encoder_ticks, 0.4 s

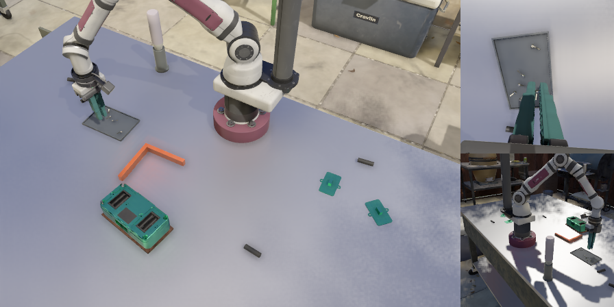R joints 55 40 102 -17 45 37, 227 -344 57, -5 -3 -100, 99 -16 -4, 6. Camera 783 442 936, -54 -34 -77, -52 86 -1
2670,2503,3206,1856,2559,2469,6

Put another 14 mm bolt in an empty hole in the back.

2549,2454,3222,1702,2640,2383,4
